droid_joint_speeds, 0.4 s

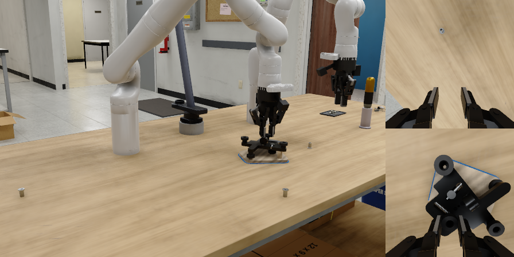R joints 24 46 -42 97 38 52 83, 371 35 845, 1 0 -100, -26 -97 0, 25. L joints 7 21 7 108 -3 51 121, 460 315 931, 0 0 -100, -86 50 0, 36. Camera 1216 -934 1189, -76 59 -26, 61 79 0

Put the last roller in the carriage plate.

[0.01, 0.01, 0.01, 0.01, 0.01, -0.02, -0.01, 1.00, 0.00, 0.00, 0.00, 0.00, 0.00, 0.00, 0.00, 0.58]
